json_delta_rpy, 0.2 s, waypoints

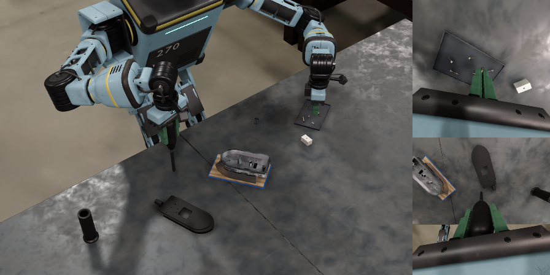R 514 -299 1042, -1 0 -100, 22 -98 0, 35. L 504 307 804, 1 -1 -100, 73 -69 1, 2. Base. Camera 1573 -868 2164, -61 40 -69, 58 81 -4

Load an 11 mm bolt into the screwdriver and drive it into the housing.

{"right": {"position": {"x": -1.7, "y": 14.4, "z": 3.1}, "rotation": {"roll": -0.2, "pitch": -0.2, "yaw": 0.3}, "grip": 0.00}, "left": {"position": {"x": -0.3, "y": -6.8, "z": 2.5}, "rotation": {"roll": -0.1, "pitch": -3.7, "yaw": -2.6}, "grip": 0.00}}
